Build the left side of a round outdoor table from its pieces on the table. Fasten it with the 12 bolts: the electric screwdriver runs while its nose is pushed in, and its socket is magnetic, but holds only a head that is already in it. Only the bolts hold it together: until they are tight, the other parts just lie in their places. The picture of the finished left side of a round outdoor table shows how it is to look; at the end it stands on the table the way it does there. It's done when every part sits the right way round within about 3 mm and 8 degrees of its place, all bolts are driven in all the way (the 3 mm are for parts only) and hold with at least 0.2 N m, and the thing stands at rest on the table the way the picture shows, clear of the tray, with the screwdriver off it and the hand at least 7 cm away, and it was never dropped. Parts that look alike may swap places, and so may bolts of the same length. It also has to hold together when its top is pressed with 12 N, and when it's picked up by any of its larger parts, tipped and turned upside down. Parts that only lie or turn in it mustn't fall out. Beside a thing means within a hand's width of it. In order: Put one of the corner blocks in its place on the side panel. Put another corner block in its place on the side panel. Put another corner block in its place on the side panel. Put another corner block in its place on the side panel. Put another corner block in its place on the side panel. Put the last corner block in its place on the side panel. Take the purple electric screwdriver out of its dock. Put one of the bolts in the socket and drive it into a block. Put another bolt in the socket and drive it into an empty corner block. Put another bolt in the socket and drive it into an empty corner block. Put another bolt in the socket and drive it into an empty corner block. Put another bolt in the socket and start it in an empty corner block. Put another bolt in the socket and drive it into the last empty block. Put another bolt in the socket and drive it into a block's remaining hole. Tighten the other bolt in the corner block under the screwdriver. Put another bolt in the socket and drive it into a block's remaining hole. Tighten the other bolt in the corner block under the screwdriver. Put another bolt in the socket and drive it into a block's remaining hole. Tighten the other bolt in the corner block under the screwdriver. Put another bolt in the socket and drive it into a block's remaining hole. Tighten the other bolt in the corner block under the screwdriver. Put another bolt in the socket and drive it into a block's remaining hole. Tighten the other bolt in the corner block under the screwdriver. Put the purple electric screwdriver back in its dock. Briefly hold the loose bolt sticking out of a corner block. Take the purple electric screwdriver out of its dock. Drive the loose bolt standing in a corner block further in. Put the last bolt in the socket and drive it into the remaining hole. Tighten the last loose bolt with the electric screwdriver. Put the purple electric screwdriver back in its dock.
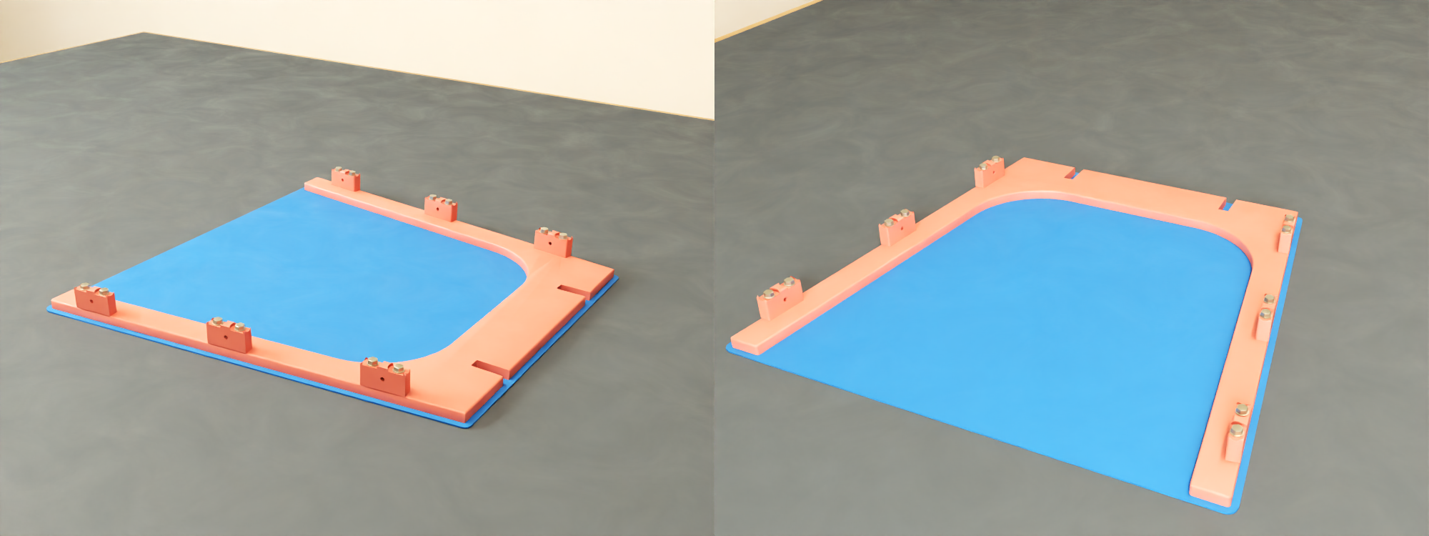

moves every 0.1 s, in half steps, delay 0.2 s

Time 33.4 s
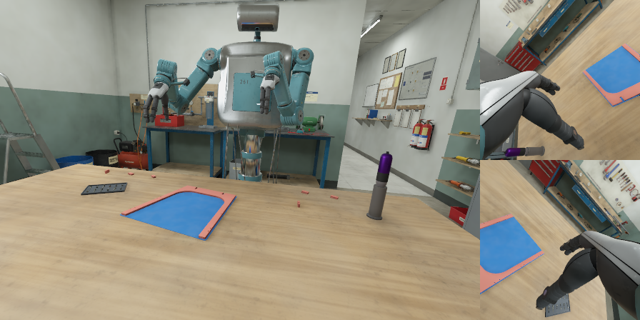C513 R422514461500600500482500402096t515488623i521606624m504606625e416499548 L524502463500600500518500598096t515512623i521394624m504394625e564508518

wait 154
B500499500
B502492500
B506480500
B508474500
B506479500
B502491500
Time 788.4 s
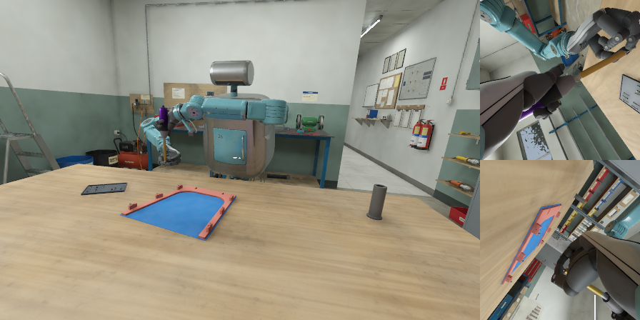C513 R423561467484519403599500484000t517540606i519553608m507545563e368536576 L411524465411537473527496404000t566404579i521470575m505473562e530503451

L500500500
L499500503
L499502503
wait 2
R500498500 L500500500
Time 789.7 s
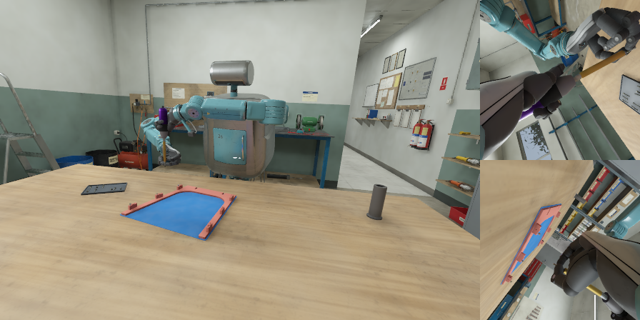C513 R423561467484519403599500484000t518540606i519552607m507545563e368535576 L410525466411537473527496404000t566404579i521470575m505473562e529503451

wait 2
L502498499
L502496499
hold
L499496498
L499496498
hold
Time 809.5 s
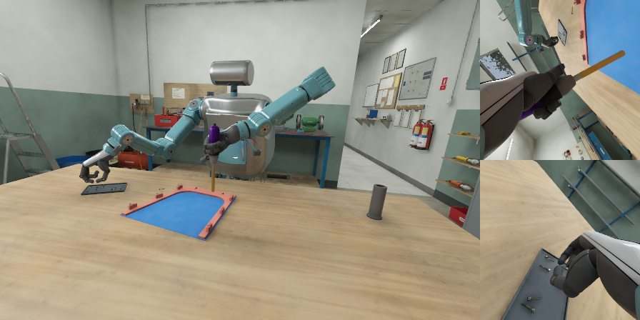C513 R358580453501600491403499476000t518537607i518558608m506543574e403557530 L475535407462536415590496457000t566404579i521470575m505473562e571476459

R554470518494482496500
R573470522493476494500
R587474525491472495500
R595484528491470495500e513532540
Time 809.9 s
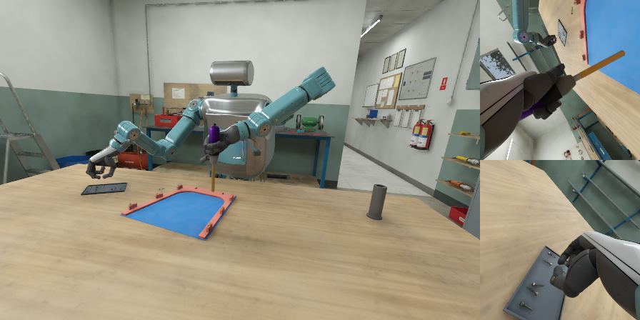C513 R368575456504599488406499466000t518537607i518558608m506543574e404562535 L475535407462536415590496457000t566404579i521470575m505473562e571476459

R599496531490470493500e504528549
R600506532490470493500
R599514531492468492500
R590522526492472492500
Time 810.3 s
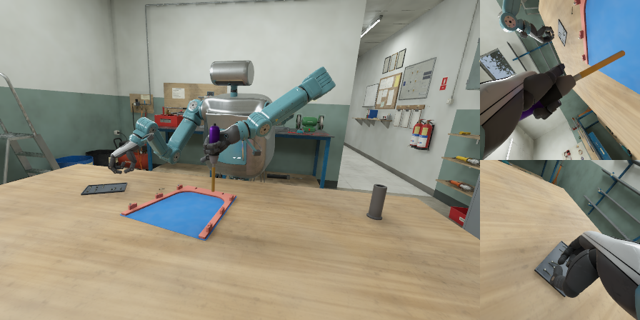C513 R389572462510598482416499446000t518537607i518558608m506543574e407569544 L475535407461536415590496457000t566404579i521470575m505473562e571476459

R575528521493478494500
R554524513496484495500
R536518506497488497500e505510522
R519510503
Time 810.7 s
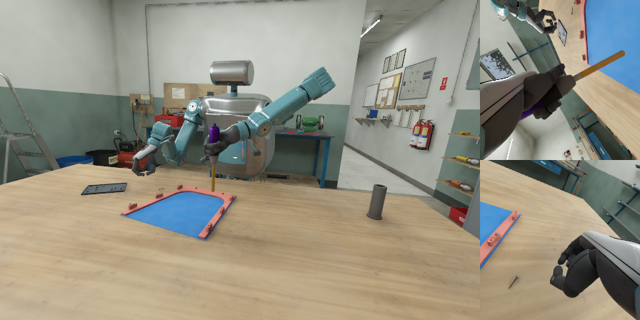C513 R406577467517596479427498432000t518537607i518558608m506543574e413575553 L475535407462536415590496457000t566404579i521470575m505473562e571476459

R505504502499498498500
hold
hold
R500500500
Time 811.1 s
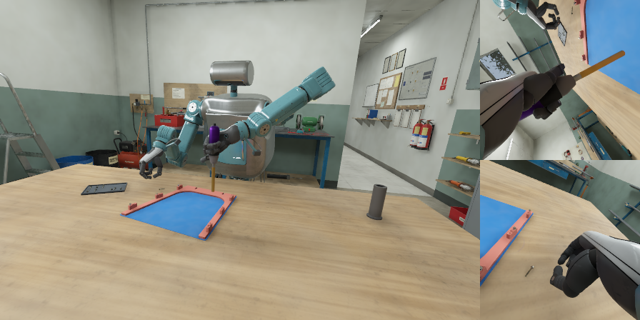C513 R410579467519596478430498429000t518537607i518558608m506543574e413576555 L475535407462536415590496457000t566404579i521470575m505473562e571476459

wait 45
R500498500500498500500
R502498499500494500500
R501494497501488502500
R502492495500482504500
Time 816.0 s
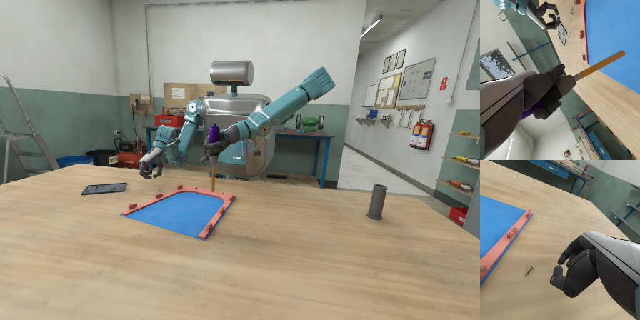C513 R410579467520596479431499428000t518537607i518558608m506543574e412575555 L475535407462536415590496457000t566404579i521470575m505473562e571476459

R504490494500474504500
R506488493500468504500
R505486491500466504500
R508488492500464504500
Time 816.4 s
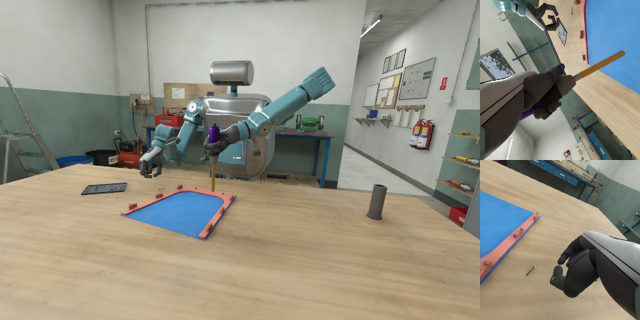C513 R411577466520596482443497418000t518537607i518558608m506543574e408573554 L475535407462536415590496457000t566404579i521470575m505473562e571476459

R508490492500464504500
R508494492500464504500
R508496492500464504500
R508498492500464504500
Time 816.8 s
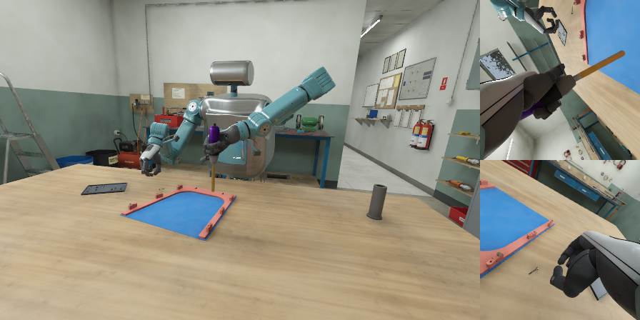C513 R412575465520597488467495406000t518537607i518558608m506543574e403570552 L475535407462536415590496457000t566404579i521470575m505473562e571476459

R507500490500464504500
R507500490501464506500
R508500492501464506500
R508500492500462504500
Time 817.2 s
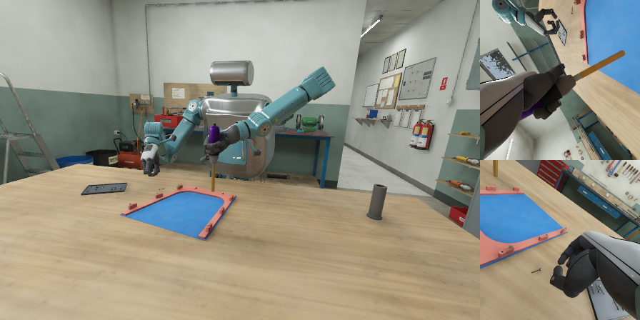C513 R414574463519598493494495400000t518537607i518558608m506543574e398567550 L475535407462536415590496457000t566404579i521470575m505473562e571476459

R505498491500462504500
R505500491500464504500
R508504492500464504500
R510508493500464504500
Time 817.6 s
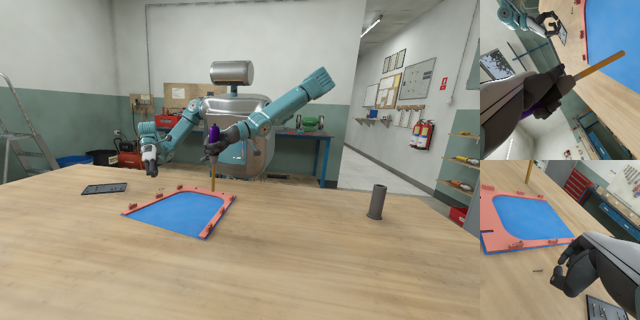C513 R415574461516599499522495403000t518537607i518558608m506543574e395563546 L475535407462536415590496457000t566404579i521470575m505473562e571476459

R508510492501464506500
R509512491501464506500
R508512492500466504500
R508512492500470504500
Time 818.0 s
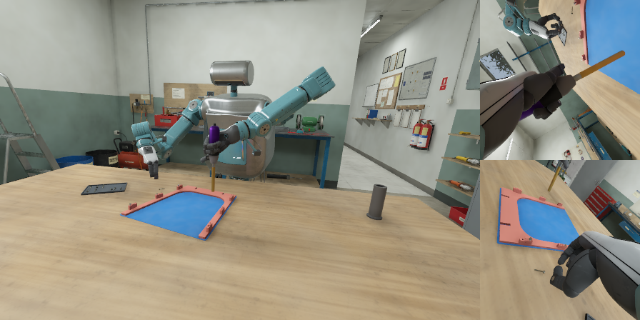C513 R417576460512599503547497412000t518537607i518558608m506543574e394560542 L475535407462536415590496457000t566404579i521470575m505473562e571476459

R505510496499478503500
R503508497499484503500
R502504499501490502500
R502500499
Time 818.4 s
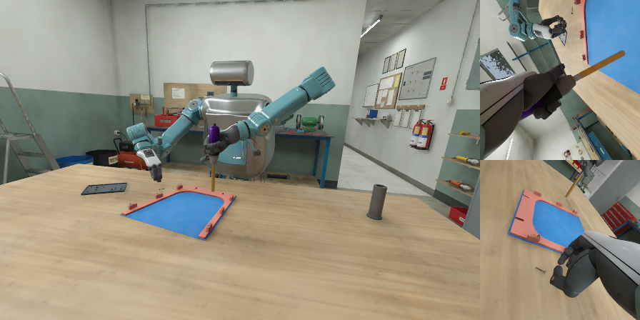C513 R418579458508600504564498423000t518537607i518558608m506543574e394558538 L475535407462536415590496457000t566404579i521470575m505473562e571476459

hold
R500500500
hold
hold
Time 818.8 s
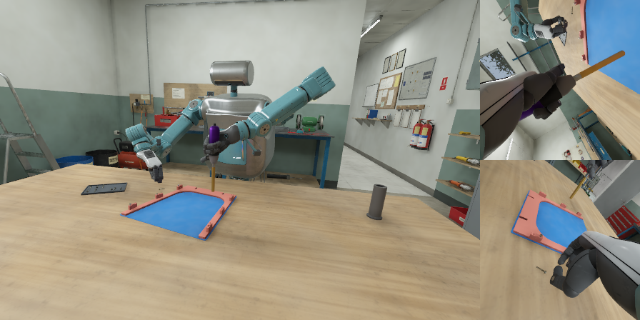C513 R418579458508600505566499425000t518537607i518558608m506543574e394557538 L475535407462536415590496457000t566404579i521470575m505473562e571476459

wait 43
R503504503
R505510507
R509520511500498500500
R511528515500496500500
R511530515500496500500
R507528510
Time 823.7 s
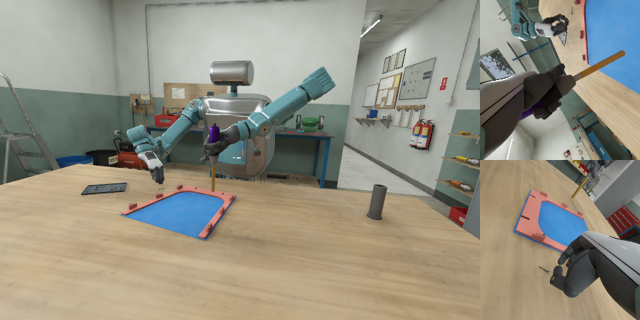C513 R420582460508600505567499426000t518537607i518558608m506543574e395559540 L475535407462536415590496457000t566404579i521470575m505473562e571476459

R503522507
R502514504
hold
R500502500
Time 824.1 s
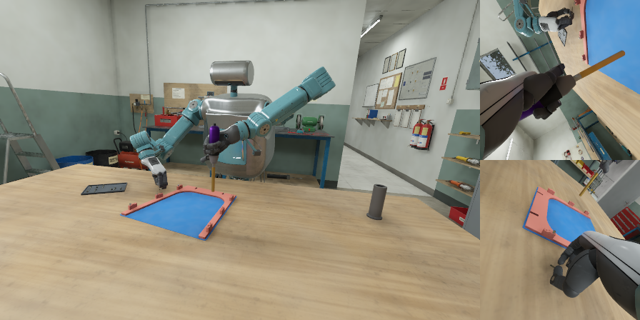C513 R421587462507600505568499427000t518537607i518558608m506543574e396561542 L475535407462536415590496457000t566404579i521470575m505473562e571476459

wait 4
R500500500
R500504500
R500506500
R501506502
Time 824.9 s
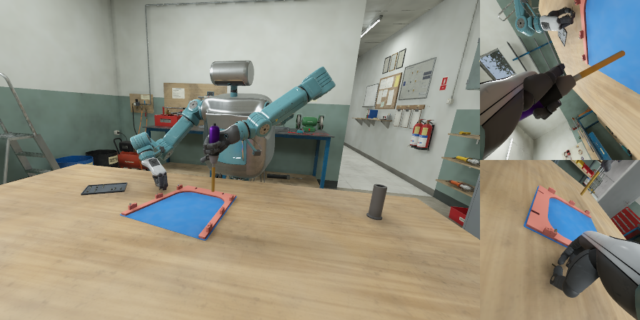C513 R421588462507600505568499427000t518537607i518558608m506543574e396561542 L475535407462536415590496457000t566404579i521470575m505473562e571476459

R501506502
R500508500
R500500500
hold
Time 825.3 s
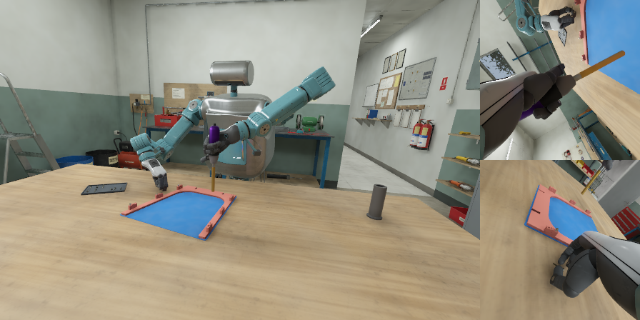C513 R421589462507600505568499427000t518537606i518558608m506543574e396562543 L475535407462536415590496457000t566404579i521470575m505473562e571476459

hold
hold
hold
hold
hold
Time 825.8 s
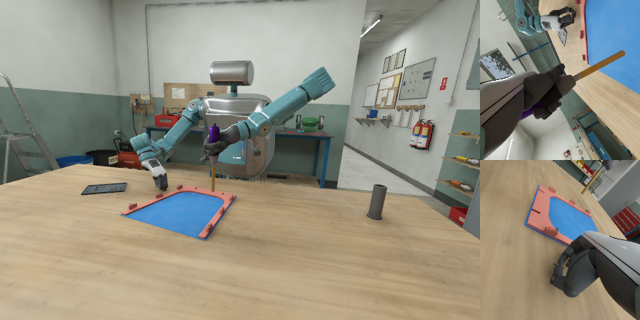C513 R421589462507600505568499427000t518537606i518558608m506543574e396562543 L475535407462536415590496457000t566404579i521470575m505473562e571476459

Rt499501500i500498500
Rt500504500i501495500
R500502500
R500504500t500504500i500495500
R501506502t500501500i500499500
R499506503t500500499i500498499m500500499
Rt501502498i501497498m500500497
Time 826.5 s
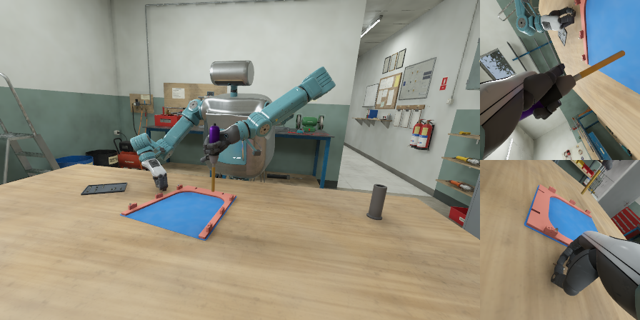C513 R421589462508600505568498427000t517540607i519553608m506543574e396562543 L475535407462536415590496457000t566404579i521470575m505473562e571476459

R498504501
Rm500500497
Rm500500497
Rm500500497
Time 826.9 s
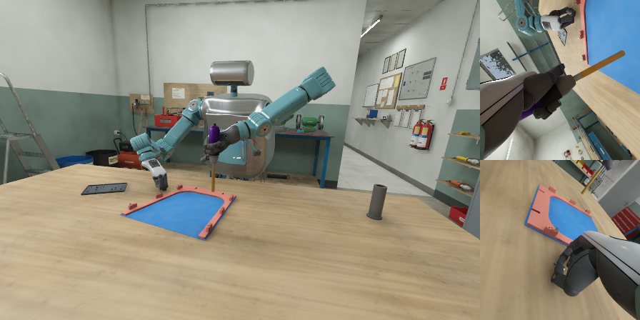C513 R421589462508600505568499427000t518540606i520553607m506544571e396562543 L475535407462536415590496457000t566404579i521470575m505473562e571476459

Rm500500497
hold
Re493496503
hold
hold
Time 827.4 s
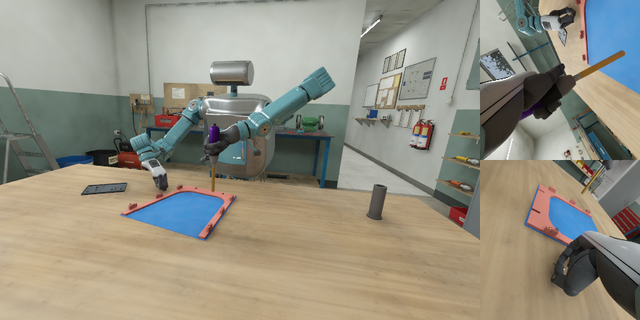C513 R421589462508600505568499427000t518540606i520553607m506544567e395561543 L475535407462536415590496457000t566404579i521470575m505473562e571476459

R501502502
R501500502
R500496500
R498492501
